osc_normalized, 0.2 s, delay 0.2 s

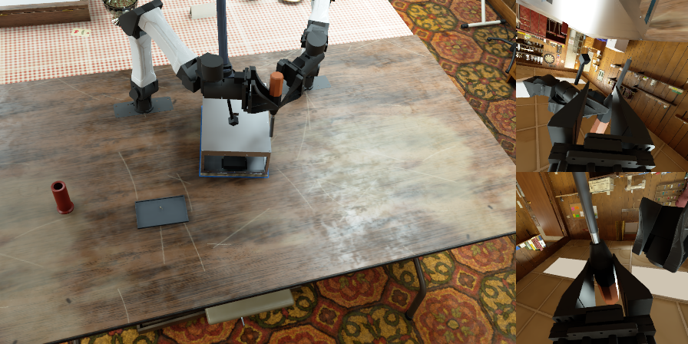R 416 30 1052, 31 95 5, -95 31 -9, 36. L 345 66 988, 51 -82 -26, 83 55 -10, 41. Camera 1401 -410 2071, -58 25 -78, 29 95 9

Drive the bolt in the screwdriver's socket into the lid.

[-0.264, -0.036, -0.009, -0.008, 0.027, -0.023, 0.31, -0.149, -0.008, 0.195, 0.090, 0.005, 0.005, -0.32]
